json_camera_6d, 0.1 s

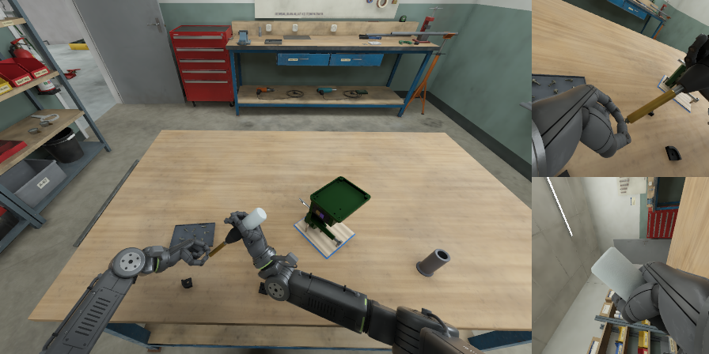R -81 103 517, -71 -53 -47, -6 -62 79, 0, tips 15 44 98, 17 46 104, 4 38 100, -10 43 103, -24 63 92. L -165 237 607, 86 48 18, -7 47 -88, 0, tips 15 -34 90, 16 -46 91, 5 -37 54, -9 -36 48, -18 -35 44. Base. Camera 675, 0 -72 -69
{"right": {"position": [-0.081, 0.103, 0.517], "rotation": [0.705, -0.583, -0.404, -0.060, -0.616, 0.785], "gripper": 0.000, "thumb": [0.015, 0.044, 0.098], "index": [0.017, 0.046, 0.104], "middle": [0.004, 0.038, 0.100], "ring": [-0.010, 0.043, 0.103], "little": [-0.024, 0.063, 0.092]}, "left": {"position": [-0.165, 0.237, 0.607], "rotation": [0.505, -0.746, -0.434, -0.072, 0.465, -0.882], "gripper": 0.000, "thumb": [0.015, -0.034, 0.090], "index": [0.016, -0.046, 0.091], "middle": [0.005, -0.037, 0.054], "ring": [-0.009, -0.036, 0.048], "little": [-0.018, -0.035, 0.044]}, "base": [0.000, 0.000, 0.000]}

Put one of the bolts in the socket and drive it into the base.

{"right": {"position": [-0.082, 0.103, 0.516], "rotation": [0.704, -0.584, -0.404, -0.060, -0.616, 0.785], "gripper": 0.000, "thumb": [0.023, 0.071, 0.074], "index": [0.016, 0.019, 0.088], "middle": [0.004, 0.037, 0.099], "ring": [-0.010, 0.042, 0.104], "little": [-0.023, 0.063, 0.092]}, "left": {"position": [-0.166, 0.236, 0.606], "rotation": [0.505, -0.746, -0.435, -0.071, 0.466, -0.882], "gripper": 0.000, "thumb": [0.016, -0.037, 0.089], "index": [0.017, -0.042, 0.089], "middle": [0.005, -0.037, 0.054], "ring": [-0.009, -0.036, 0.048], "little": [-0.018, -0.035, 0.044]}, "base": [0.000, 0.000, 0.000]}
